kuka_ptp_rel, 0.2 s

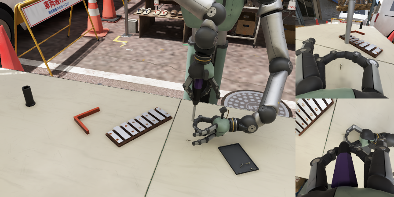R joints 109 -4 -118 66 -73 30 43, 589 21 231, -4 -3 -100, -44 90 -1, 22, tips 0 -22 144, 23 87 142, 0 18 145, -23 78 145. L joints 26 24 -34 62 -50 33 99, 593 20 75, 29 -96 -4, -96 -29 0, 0, tips 0 7 129, 23 -80 144, 0 -4 130, -23 -79 144. Torso joints 750. Base. Camera 1503 81 808, -80 -23 -56, -28 96 1

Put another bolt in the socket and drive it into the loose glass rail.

R: PTP_REL {A1 0.78, A2 4.65, A3 0.76, A4 6.50, A5 1.05, A6 -2.43, A7 -0.89}
R: GRIP(6.8)
L: PTP_REL {A1 0.00, A2 2.90, A3 0.80, A4 10.62, A5 -1.11, A6 -16.63, A7 7.39}
L: GRIP(3.8)
L: SET_thumb({thumb_x 0.0, thumb_y 7.1, thumb_z 1.0})
L: SET_index({index_x 0.0, index_y -12.2, index_z -8.8})
L: SET_middle({middle_x 0.0, middle_y -9.0, middle_z 1.0})
L: SET_ring({ring_x 0.0, ring_y -12.4, ring_z -8.5})
